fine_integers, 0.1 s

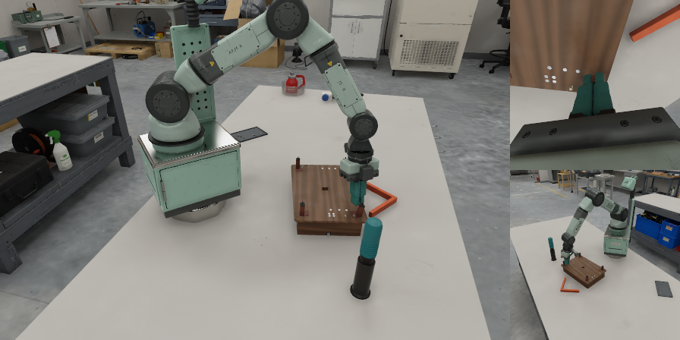R 337 377 100, 17 -5 -98, 19 98 -2, 6. Camera 920 -245 697, -76 39 -52, 46 89 -2
33745,37742,10026,2800,29535,-501,582

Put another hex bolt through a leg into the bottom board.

33830,37715,9324,2791,29450,-530,0
